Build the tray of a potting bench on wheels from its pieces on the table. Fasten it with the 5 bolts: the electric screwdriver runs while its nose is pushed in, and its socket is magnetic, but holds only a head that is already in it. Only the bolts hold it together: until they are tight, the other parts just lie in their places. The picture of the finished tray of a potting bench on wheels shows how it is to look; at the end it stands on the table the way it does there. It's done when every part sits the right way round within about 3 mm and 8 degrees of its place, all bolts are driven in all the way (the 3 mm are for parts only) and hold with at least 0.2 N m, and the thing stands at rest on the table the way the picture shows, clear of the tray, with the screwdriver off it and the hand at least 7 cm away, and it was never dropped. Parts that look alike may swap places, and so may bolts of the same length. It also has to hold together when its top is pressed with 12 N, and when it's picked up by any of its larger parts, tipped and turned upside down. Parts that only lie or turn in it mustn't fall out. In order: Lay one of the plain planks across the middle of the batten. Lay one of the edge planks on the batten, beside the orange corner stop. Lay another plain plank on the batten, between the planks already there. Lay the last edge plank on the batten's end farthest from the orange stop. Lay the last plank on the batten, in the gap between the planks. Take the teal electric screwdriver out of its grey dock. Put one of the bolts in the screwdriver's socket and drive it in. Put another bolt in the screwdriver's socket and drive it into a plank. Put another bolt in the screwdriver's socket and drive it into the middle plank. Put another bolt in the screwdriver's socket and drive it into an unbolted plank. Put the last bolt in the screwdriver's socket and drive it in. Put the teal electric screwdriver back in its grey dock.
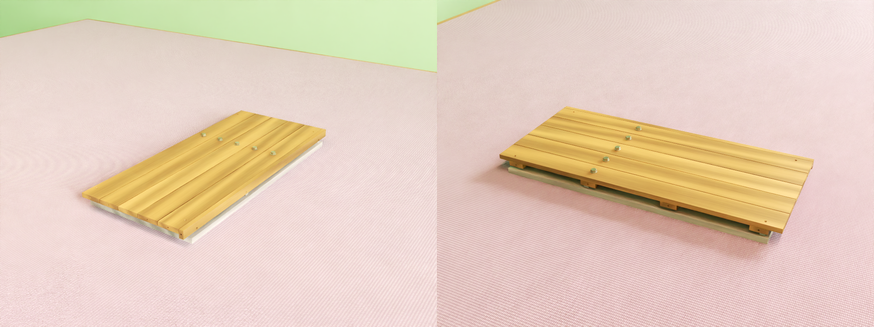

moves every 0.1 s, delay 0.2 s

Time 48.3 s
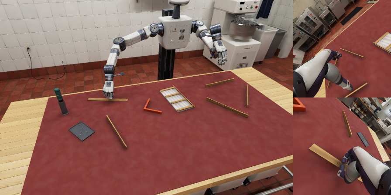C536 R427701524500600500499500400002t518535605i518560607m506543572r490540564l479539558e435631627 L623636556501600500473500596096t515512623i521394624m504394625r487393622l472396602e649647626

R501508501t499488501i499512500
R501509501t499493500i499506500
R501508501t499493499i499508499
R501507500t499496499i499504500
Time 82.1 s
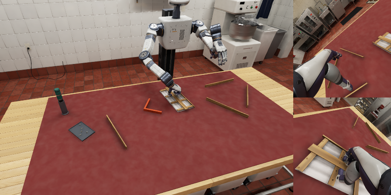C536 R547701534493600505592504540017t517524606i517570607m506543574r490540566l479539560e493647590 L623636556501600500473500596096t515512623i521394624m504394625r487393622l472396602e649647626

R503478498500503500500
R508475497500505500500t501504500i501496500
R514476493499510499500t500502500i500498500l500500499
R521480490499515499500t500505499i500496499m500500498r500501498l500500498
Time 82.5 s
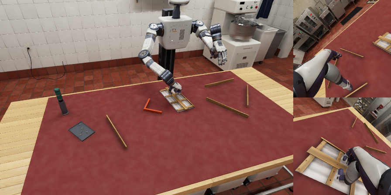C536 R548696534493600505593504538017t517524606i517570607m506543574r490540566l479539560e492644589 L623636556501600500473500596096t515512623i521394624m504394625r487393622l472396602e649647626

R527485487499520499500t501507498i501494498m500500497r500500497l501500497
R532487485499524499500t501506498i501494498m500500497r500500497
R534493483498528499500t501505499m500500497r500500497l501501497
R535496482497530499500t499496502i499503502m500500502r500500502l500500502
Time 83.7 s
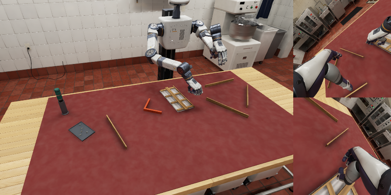C536 R582686516500600501586501448011t517528606i517566608m507543574r491540566l479539560e506641586 L623636556501600500473500596096t515512623i521394624m504394625r487393622l472396602e649647626

R511499494
hold
R500500499
hold
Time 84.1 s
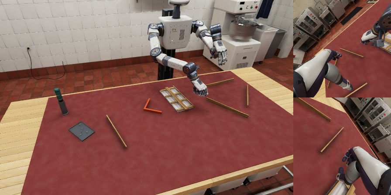C536 R591685512500600500578500437011t517528606i517566608m507543574r490540566l479539560e515638585 L623636556501600500473500596096t515512623i521394624m504394625r487393622l472396602e649647626

hold
B500501500
B500507504
B500518511
B500532520
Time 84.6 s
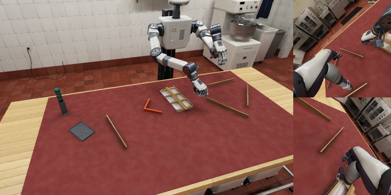C536 R591685511500600500578500437011t517528606i517566608m507543574r490540566l479539560e516638585 L623636556501600500473500596096t515512623i521394624m504394625r487393622l472396602e650647626

B501545528
B502555534
B503561537
B505565539
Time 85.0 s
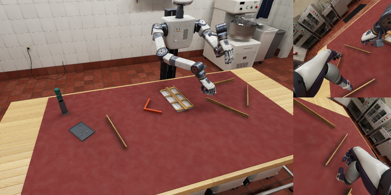C536 R611685516500600500581500441011t517528606i517566608m507543574r490540566l479539560e533638586 L641636563501600500468500595096t515512623i521394624m504394625r487393622l472396602e664647634

B507565539
B508561538
B509556535
B509546530
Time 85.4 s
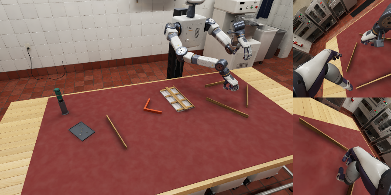C536 R658685530500600500587500451011t517528606i517566608m507543574r490540566l479539560e571638590 L682636579500600500458500591096t515512623i521394624m504394625r487393622l472396602e697647652

B508535523
B505522514
B502510506
hold
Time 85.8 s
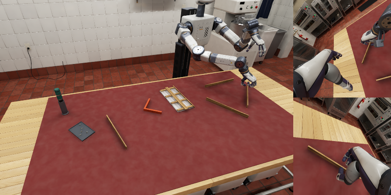C536 R691685541499600500591501458011t517528606i517566608m507543574r490540566l479539560e602638594 L711636592500600500450500587096t515512623i521394624m504394625r487393622l472396602e721647667

hold
hold
hold
hold
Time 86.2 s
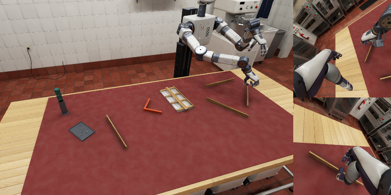C536 R697685543500600500592500460011t517528606i517566608m507543574r490540566l479539560e605638595 L716636595500600500449500586096t515512623i521394624m504394625r487393622l472396602e724647669

hold
hold
hold
hold
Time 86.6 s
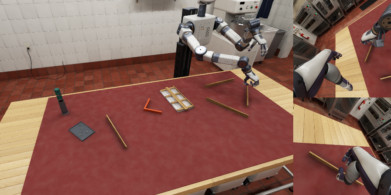C536 R697685543500600500592500460011t517528606i517566608m507543574r490540566l479539560e605638595 L717636595500600500449500586096t515512623i521394624m504394625r487393622l472396602e724647669

R500500500
R500500500
hold
hold
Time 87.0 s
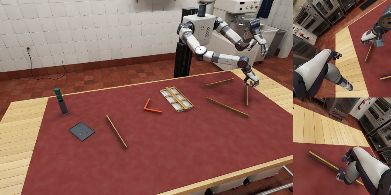C536 R697685543500600500592500460011t517528606i517566608m507543574r490540566l479539560e605638595 L716636595500600500449500586096t515512623i521394624m504394625r487393622l472396602e724647669

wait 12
R500503500t500496500i500504500
R501507501
R501513501
R501517501
R500518501
R500514501
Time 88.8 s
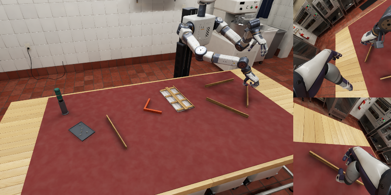C536 R697688543500600500592500460017t517525606i517569608m507543574r490540566l479539560e606639595 L716636595500600500449500586096t515512623i521394624m504394625r487393622l472396602e724647669

R500509501
hold
hold
R500500500
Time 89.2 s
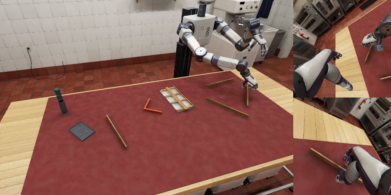C536 R697693544500600500592500460017t517524606i517569608m507543574r490540566l479539560e606642597 L716636595500600500449500586096t515512623i521394624m504394625r487393622l472396602e724647669

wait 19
Rt500503500i500496500
R500506499499501500500t500502499i500498499
R500513499t500504499i500496498m500500498r500501498l500500498
R501517499t501507498i501494497m500500497r500500497
R501515498t501505499i501495499m500500497l501500497
